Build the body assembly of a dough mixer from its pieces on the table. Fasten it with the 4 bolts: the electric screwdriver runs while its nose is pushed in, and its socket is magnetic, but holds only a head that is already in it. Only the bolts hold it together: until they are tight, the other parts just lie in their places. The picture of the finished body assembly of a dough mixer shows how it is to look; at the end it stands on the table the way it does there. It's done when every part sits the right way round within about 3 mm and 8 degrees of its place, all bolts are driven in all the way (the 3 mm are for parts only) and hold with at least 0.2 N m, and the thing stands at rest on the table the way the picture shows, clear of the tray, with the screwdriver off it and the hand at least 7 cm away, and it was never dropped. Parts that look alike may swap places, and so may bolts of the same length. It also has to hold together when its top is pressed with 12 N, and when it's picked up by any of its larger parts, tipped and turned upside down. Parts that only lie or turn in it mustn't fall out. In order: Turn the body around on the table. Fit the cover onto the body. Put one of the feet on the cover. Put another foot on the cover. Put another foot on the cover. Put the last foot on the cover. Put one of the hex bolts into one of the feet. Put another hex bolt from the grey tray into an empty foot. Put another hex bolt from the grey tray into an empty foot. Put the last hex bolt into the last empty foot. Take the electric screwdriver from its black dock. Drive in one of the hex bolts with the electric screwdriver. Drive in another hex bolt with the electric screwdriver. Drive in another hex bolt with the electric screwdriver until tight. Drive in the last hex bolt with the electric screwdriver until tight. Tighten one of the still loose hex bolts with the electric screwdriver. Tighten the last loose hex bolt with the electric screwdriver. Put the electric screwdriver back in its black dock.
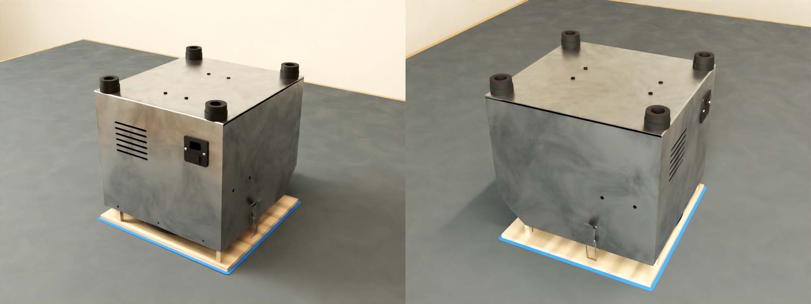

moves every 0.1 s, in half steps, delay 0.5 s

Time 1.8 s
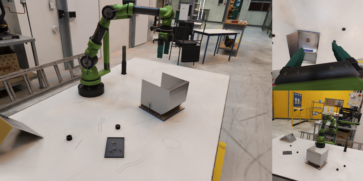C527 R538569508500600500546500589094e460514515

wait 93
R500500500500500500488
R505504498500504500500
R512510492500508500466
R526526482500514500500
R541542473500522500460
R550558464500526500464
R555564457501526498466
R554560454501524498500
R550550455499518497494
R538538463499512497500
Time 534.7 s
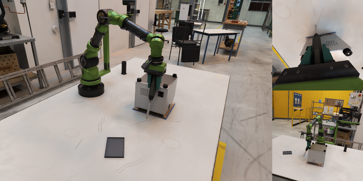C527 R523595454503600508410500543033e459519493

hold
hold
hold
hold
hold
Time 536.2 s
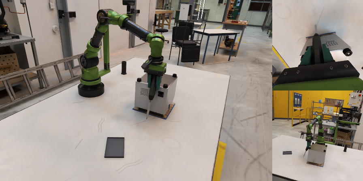C527 R523595454503600508410500543033e459519493

hold
R503498503
R501498503
hold
R500498500
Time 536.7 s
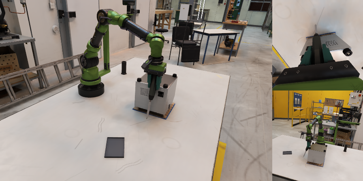C527 R523595454503600508410500543033e459519493

hold
R499498497
R497498492
R494498487
R493498484
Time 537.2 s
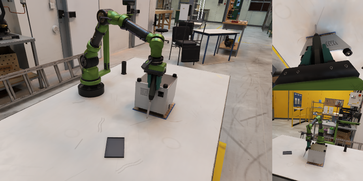C527 R523595454504600508410500543033e459519493

R494498487
hold
hold
hold
hold
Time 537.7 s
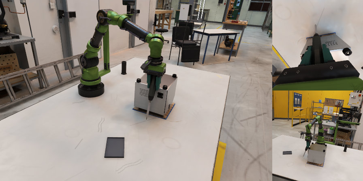C527 R522595452504600508410500543033e459519492

hold
hold
hold
hold
hold
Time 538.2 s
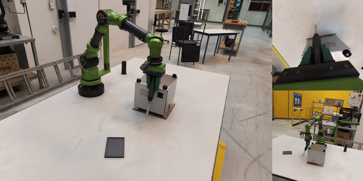C527 R522595451504600508410500543033e459519492

hold
hold
hold
hold
hold
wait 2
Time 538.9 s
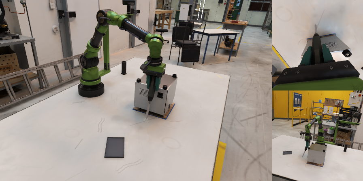C527 R522595451504600508410500543033e459519492

hold
hold
hold
hold
hold
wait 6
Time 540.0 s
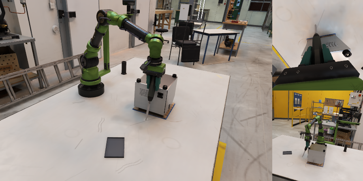C527 R522595451504600508410500543033e459519492

hold
hold
hold
hold
hold
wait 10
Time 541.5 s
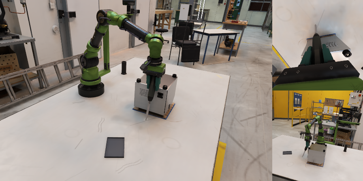C527 R522595451504600508410500543033e459519492

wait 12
R499500502
R501504503
R502508505
R502506505
R502502505
R500500504
R500500504
R501498503
R501496503
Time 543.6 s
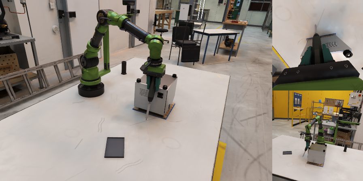C527 R522597452504600508410500543033e459519492

R501494503
R501496503
R503496503
R503496503
R504496506
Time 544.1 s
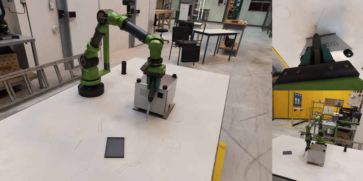C527 R522597453504600508410500543033e459519492

R504496506
hold
R505496504
R505496504
R504496506
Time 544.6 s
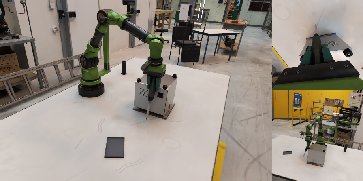C527 R522596453504600508410500543033e459519493

R504496506
hold
R505496504
Re496500494
hold
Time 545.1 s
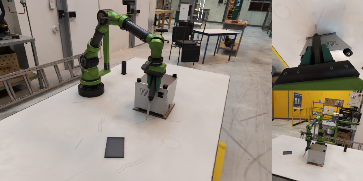C527 R523596454504600508410500543033e460519493

R505496504
hold
hold
hold
hold
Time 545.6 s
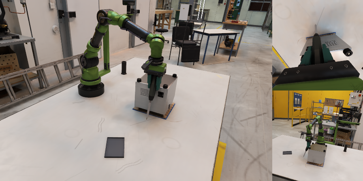C527 R523596454503600508410500543033e459519492

hold
hold
hold
hold
hold
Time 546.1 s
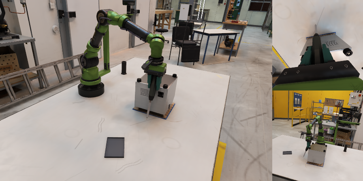C527 R523596454503600508410500543033e459519492

hold
hold
hold
hold
hold
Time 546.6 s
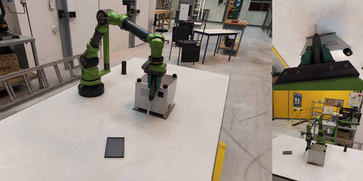C527 R523596454503600508410500543033e459519492

hold
hold
hold
hold
hold
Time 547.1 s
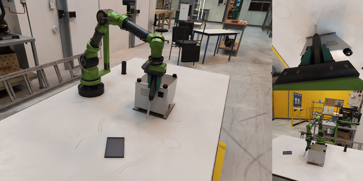C527 R523596454503600508410500543033e459519492

hold
hold
hold
hold
hold
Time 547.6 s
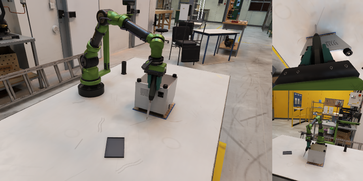C527 R523596454503600508410500543033e459519492

hold
hold
hold
hold
hold
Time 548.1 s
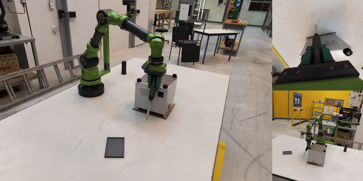C527 R523596454503600508410500543033e459519492

hold
hold
hold
hold
hold
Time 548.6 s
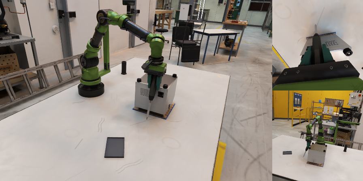C527 R523596454503600508410500543033e459519492

hold
hold
hold
hold
hold
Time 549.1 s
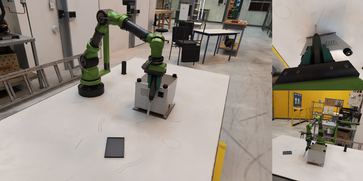C527 R523596454503600508410500543033e459519492

hold
hold
hold
hold
hold
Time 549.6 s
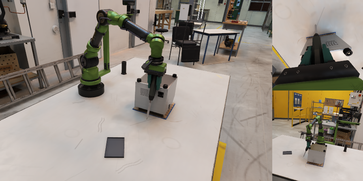C527 R523596454503600508410500543033e459519492

hold
hold
hold
hold
hold
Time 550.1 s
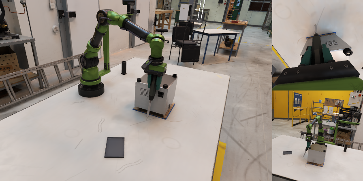C527 R523596454503600508410500543033e459519492

hold
hold
hold
hold
R504496506
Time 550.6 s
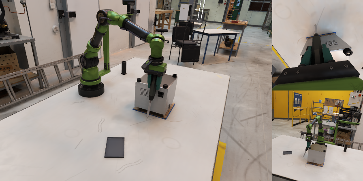C527 R523596454503600508410500543033e459519492

hold
hold
hold
R504496506
hold
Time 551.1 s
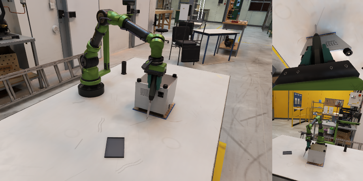C527 R523596454503600508410500543033e459519492

hold
hold
hold
hold
hold
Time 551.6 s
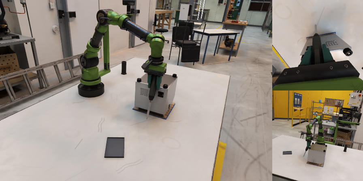C527 R523595454503600508410500543033e459519492

hold
hold
hold
R505496504
hold
hold
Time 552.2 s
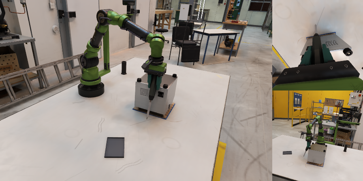C527 R523595454503600508410500543033e459519492

hold
hold
hold
hold
hold
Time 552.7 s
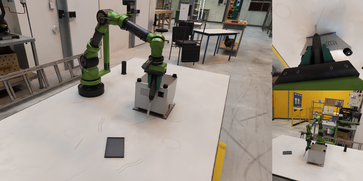C527 R523595454503600508410500543033e459519492

hold
hold
hold
hold
hold
hold
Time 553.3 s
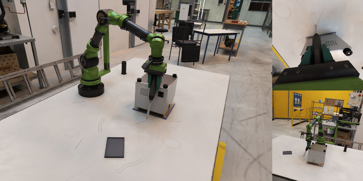C527 R523595454503600508410500543033e459519492

hold
hold
hold
hold
hold
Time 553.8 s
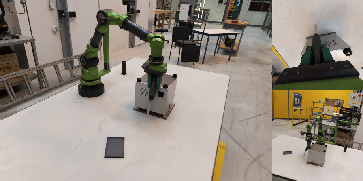C527 R523595454503600508410500543033e459519492

hold
hold
hold
hold
hold
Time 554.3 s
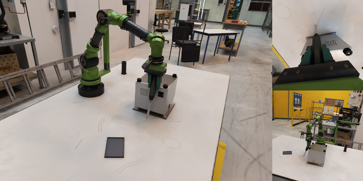C527 R523595454503600508410500543033e459519492

hold
R504498506
hold
hold
hold
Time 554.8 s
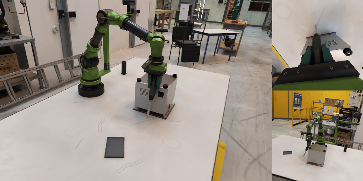C527 R523595454503600508410500543033e459519492

hold
hold
hold
hold
hold
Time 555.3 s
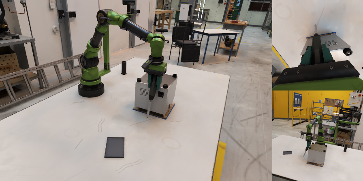C527 R523595454503600508410500543033e459519492

hold
hold
hold
hold
hold
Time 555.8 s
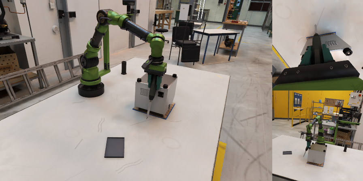C527 R523595454503600508410500543033e459519492

hold
hold
hold
hold
hold
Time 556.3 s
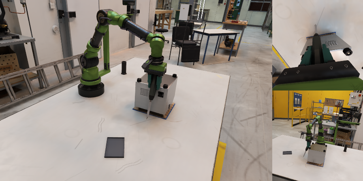C527 R523595454503600508410500543033e459519492

R506498507
hold
R507498505
R507496505
hold
hold
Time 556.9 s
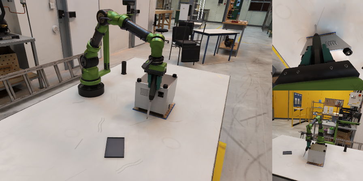C527 R523595454503600508410500543033e459519492

hold
hold
hold
hold
hold
hold
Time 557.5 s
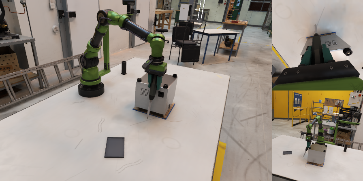C527 R524595454503600508410500543033e459519492

hold
hold
hold
hold
hold
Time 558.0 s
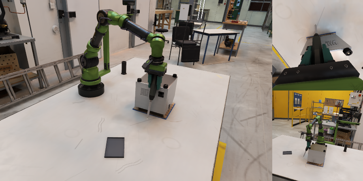C527 R524595454503600508410500543033e459519492

hold
hold
hold
hold
hold
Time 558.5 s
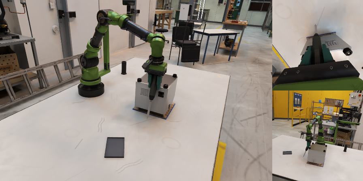C527 R524595454503600508410500543033e459519492

hold
hold
hold
hold
hold
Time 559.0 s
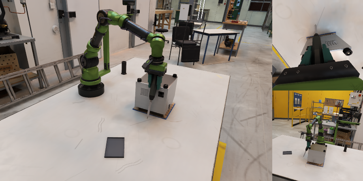C527 R524595454503600508410500543033e459519492

hold
hold
hold
hold
hold
